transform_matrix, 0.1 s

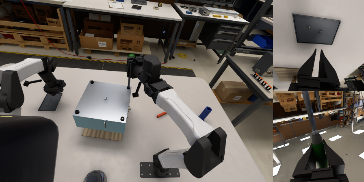R 438 -120 1091, 90 43 -9, -43 90 -1, 29. L 463 328 832, 10 -14 -99, 99 -4 10, 14. Camera -126 -86 1497, 70 -11 -71, -4 -99 12
right matrix: -0.079 -0.430 0.900 0.438 -0.050 0.903 0.427 -0.120 -0.996 -0.011 -0.093 1.091; gripper: 0.029
left matrix: 0.055 0.994 0.098 0.463 0.990 -0.042 -0.136 0.328 -0.131 0.104 -0.986 0.832; gripper: 0.014

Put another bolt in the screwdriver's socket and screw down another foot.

right gripper: 0.019
left matrix: 0.159 0.986 0.050 0.464 0.985 -0.155 -0.073 0.341 -0.064 0.061 -0.996 0.816
